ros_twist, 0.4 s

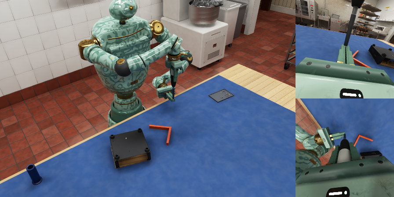R 469 73 283, 0 0 -100, 97 -26 0, 30. L 461 75 127, 97 -25 1, -25 -97 0, 2. Base. Camera 1365 -722 1008, -67 46 -59, 59 81 -5

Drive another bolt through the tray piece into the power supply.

right_twist: {linear: {x: 0.002, y: 0.001, z: 0.004}, angular: {x: 0.00, y: 0.00, z: 0.00}}
right_gripper: {position: 0.000}
left_twist: {linear: {x: 0.000, y: 0.000, z: 0.001}, angular: {x: 0.00, y: 0.00, z: 0.00}}
left_gripper: {position: 0.015}
cmd_vel: {linear: {x: 0.000, y: 0.000}, angular: {z: 0.000}}
